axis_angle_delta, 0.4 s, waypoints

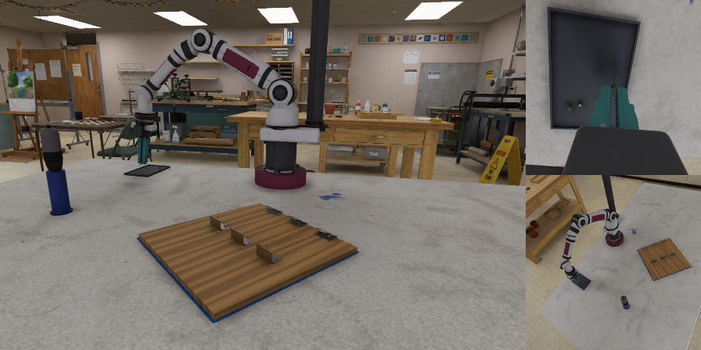R -25 -520 39, 0 -14 -99, 0 -99 14, 5. Camera 1015 151 295, -95 -20 -26, -21 98 2

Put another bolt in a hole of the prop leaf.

position: 6.9 2.1 1.5; rotation: -0.51 0.45 0.74 9.3; gripper: 0.6
